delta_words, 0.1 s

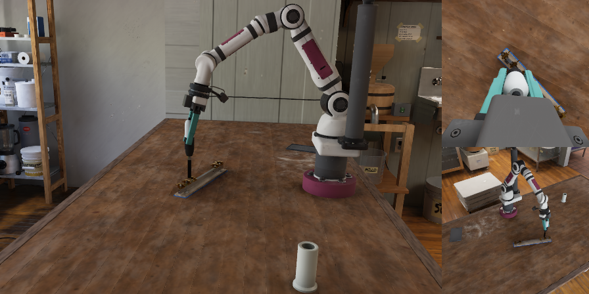R -95 300 1234, -23 97 -9, -28 2 96, 30. Camera 470, 1 25 97, 100 -2 0

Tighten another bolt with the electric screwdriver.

R left 2 up 10 near 5 tipaway 0 close 10
